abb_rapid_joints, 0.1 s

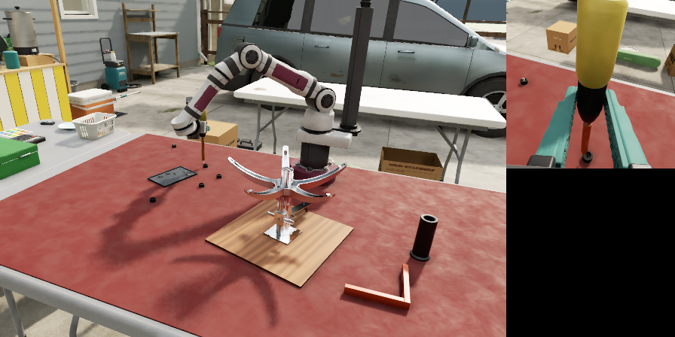R joints 47 56 84 -93 112 -71, 95 -403 156, -91 -24 -33, -26 97 0, 29. Camera 1217 218 557, -86 -32 -40, -36 93 3
MoveAbsJ [47.4,56.1,84.3,-93.2,111.6,-70.9], vmax, fine, tool0;
g_MoveTo 29.5;

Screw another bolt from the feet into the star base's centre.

MoveAbsJ [46.3,54.1,88.9,-94.3,106.2,-67.7], vmax, fine, tool0;
g_MoveTo 0.0;
